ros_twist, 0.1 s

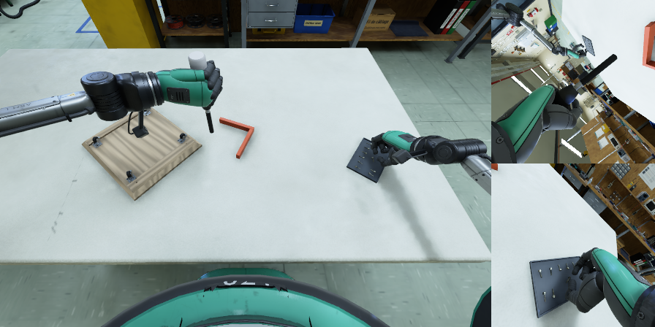R 483 -409 25, 7 1 -100, 98 16 7, 3, tips 17 34 106, 18 60 108, 6 44 74, -10 40 66, -21 39 59. L 531 66 279, 91 -42 -9, 42 89 14, 0, tips 35 -64 103, 20 -37 68, 5 -36 68, -9 -32 64, -22 -31 61. Base. Head 0 52. Camera 112 0 561, 54 0 -84, 0 -100 0

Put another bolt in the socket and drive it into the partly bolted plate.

right_twist: {linear: {x: 0.000, y: 0.000, z: 0.000}, angular: {x: 0.00, y: 0.01, z: -0.96}}
right_gripper: {position: 0.002}
right_thumb: {thumb_x: 0.000, thumb_y: 0.000, thumb_z: 0.000}
right_index: {index_x: 0.000, index_y: 0.000, index_z: 0.000}
right_middle: {middle_x: 0.000, middle_y: 0.000, middle_z: 0.000}
right_ring: {ring_x: 0.000, ring_y: 0.000, ring_z: 0.000}
right_little: {little_x: 0.000, little_y: 0.000, little_z: 0.000}
left_twist: {linear: {x: 0.000, y: 0.000, z: 0.000}, angular: {x: 0.00, y: 0.00, z: 0.00}}
left_gripper: {position: 0.000}
left_thumb: {thumb_x: 0.000, thumb_y: 0.000, thumb_z: 0.000}
left_index: {index_x: 0.000, index_y: 0.000, index_z: 0.000}
left_middle: {middle_x: 0.000, middle_y: 0.000, middle_z: 0.000}
left_ring: {ring_x: 0.000, ring_y: 0.000, ring_z: 0.000}
left_little: {little_x: 0.000, little_y: 0.000, little_z: 0.000}
cmd_vel: {linear: {x: 0.000, y: 0.000}, angular: {z: 0.00}}
head: {pan: 0.00, tilt: 0.00}
